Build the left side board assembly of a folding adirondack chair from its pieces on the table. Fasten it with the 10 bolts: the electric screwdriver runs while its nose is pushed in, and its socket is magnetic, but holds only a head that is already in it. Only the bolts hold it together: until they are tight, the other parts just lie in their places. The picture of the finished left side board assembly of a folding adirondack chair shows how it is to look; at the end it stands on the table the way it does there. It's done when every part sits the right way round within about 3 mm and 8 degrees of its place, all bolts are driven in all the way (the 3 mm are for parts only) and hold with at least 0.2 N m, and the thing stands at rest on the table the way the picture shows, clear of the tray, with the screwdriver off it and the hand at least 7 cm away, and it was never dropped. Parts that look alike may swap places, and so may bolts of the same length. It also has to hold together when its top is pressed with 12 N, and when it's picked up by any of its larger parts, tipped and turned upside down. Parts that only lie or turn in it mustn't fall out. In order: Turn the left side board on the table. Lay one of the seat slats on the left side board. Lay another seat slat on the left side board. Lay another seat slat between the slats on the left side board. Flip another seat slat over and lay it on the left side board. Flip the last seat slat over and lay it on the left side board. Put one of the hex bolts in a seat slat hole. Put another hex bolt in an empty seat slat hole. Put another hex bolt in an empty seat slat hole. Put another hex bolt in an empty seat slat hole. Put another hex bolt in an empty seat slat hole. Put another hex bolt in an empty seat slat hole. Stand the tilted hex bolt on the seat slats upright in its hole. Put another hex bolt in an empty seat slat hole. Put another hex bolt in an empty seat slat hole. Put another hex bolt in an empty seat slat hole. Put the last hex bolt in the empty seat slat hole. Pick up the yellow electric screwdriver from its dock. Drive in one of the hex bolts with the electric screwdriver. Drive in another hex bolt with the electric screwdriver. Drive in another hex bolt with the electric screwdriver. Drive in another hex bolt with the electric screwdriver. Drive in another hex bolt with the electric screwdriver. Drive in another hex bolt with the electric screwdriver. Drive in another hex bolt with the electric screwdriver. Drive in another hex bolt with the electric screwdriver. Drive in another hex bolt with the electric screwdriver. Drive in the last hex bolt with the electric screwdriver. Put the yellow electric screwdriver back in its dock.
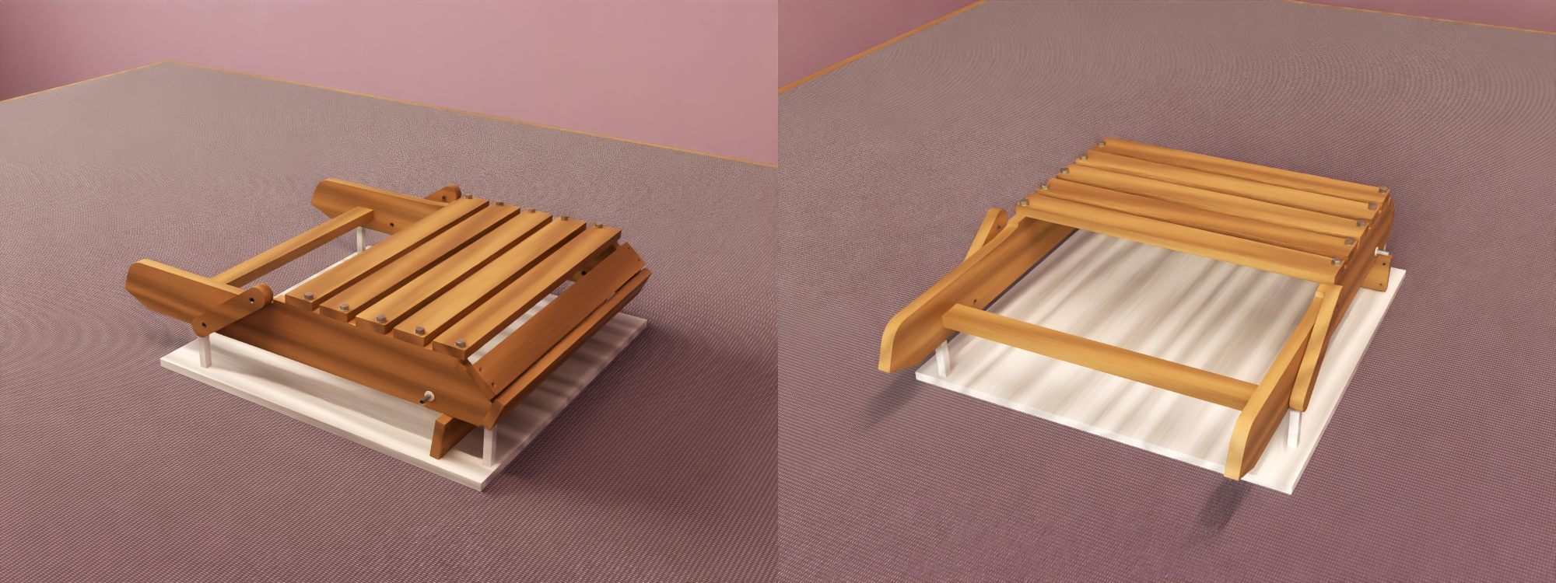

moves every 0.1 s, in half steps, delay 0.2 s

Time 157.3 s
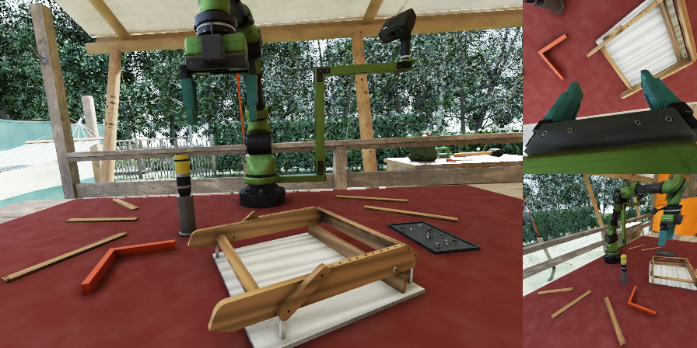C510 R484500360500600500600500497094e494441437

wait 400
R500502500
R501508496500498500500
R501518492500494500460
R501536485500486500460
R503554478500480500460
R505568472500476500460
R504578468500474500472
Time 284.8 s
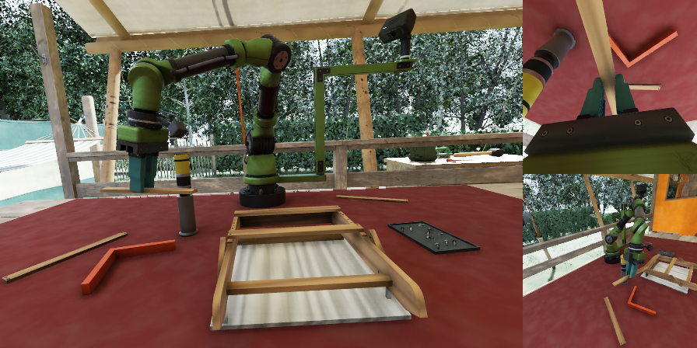C510 R434531380480598505476500403021e509455418

R598510469501488498500
R598508475501488498500
R597510479498490499500
R599512481500490500500e551508525
R600510484500490500500
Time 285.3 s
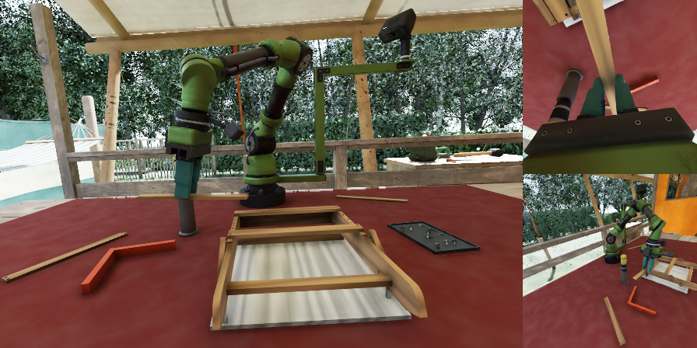C510 R463534370479598503487500401021e524455423

R601506487501490498500
R602508491501490498500
R601510493500490500500
R596514495500490500500e520496530
R587516497500490500500e501486523
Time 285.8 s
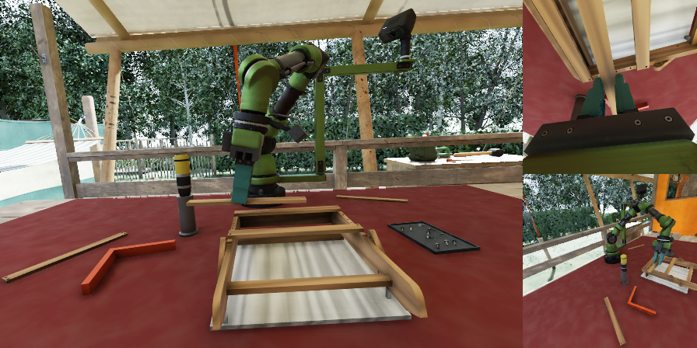C510 R491536366479598501496500400021e536457431

R564520498e494488513
R542524501501496498500e495494503
R521522500e492496498
R506516500
R500510500
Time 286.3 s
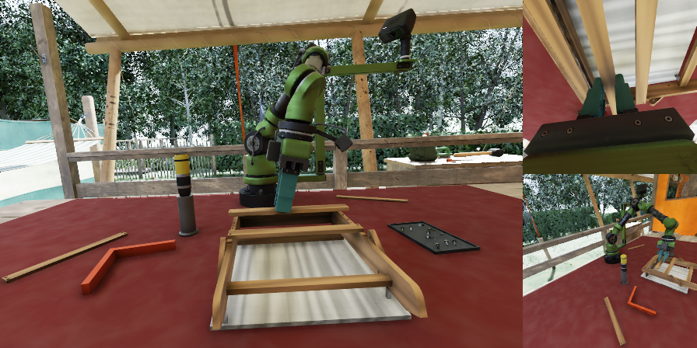C510 R509542366479598500503501400021e538455436

hold
hold
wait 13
Re494496500
R500504500
R502510501e492496498
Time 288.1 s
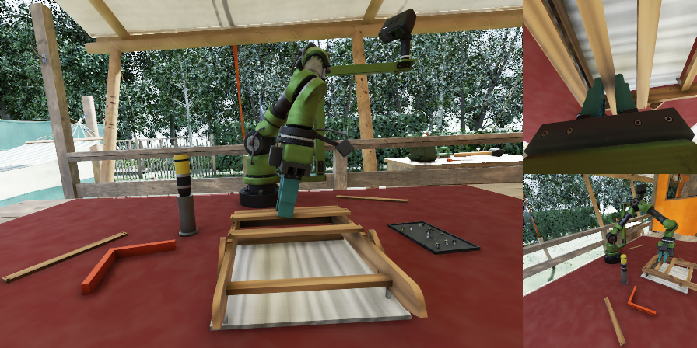C510 R509544366479598500503500400021e538455435

R502514501
R500512500e490496497
R500508500
R500504500e490494499
hold
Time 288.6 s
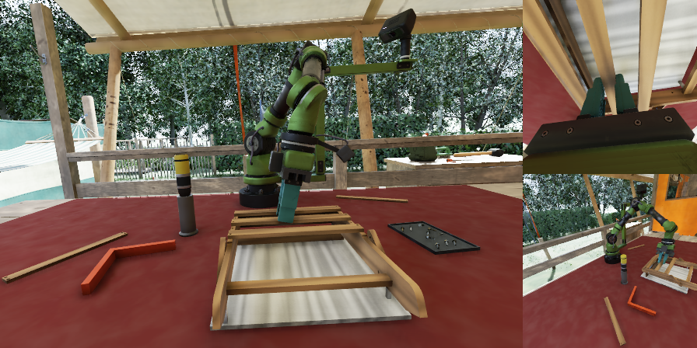C510 R509546366479598500503500400021e536455434

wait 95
R500502500500500500515
R500502500500500500513
hold
hold
hold
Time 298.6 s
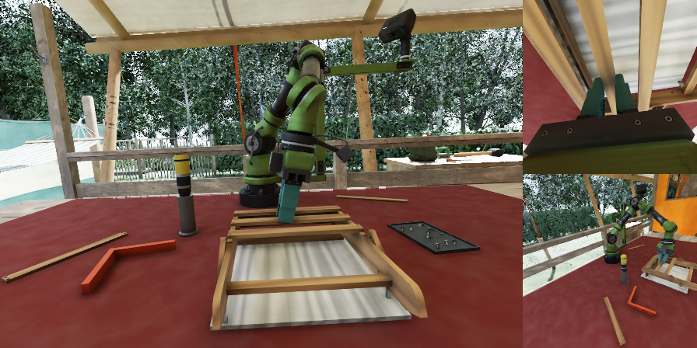C510 R509546366480598500503500400023e535454434

R500494500
R498484499
R490474497500504500500
R478468495499510496506
R456468494499522491500
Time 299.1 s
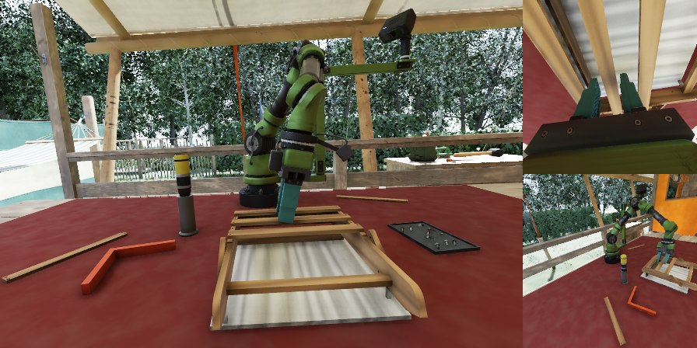C510 R509546366479598500503500400034e534453434

R435472492499532489500
R419480491498540487500
R408486491497544484500
R407486495495548484500
R408486499494548486500
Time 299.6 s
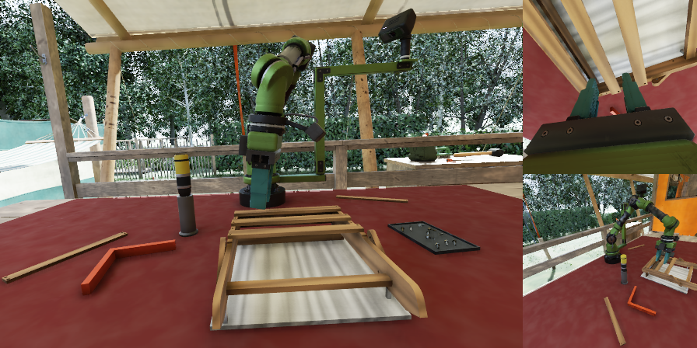C510 R498538364486599502484500401040e527451431

R406488505492548485500
R406488510490550486500
R405486515487552487500
R405484522487554487500
R407484529485554489500
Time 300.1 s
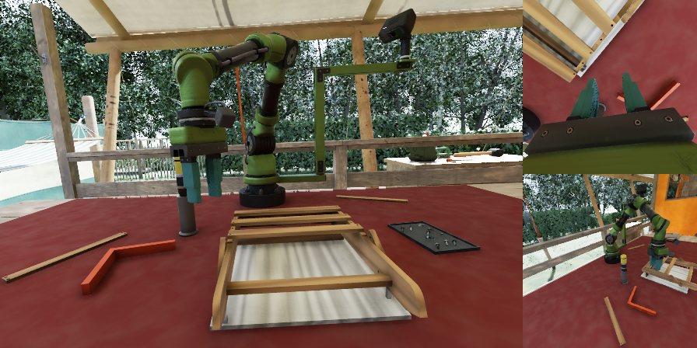C510 R472534364502600499442500419040e513451424

R409486534484554491500
R412486537484554491500e469494505
R415486542482552492500
R417488549480552496500
R418494553482554498500
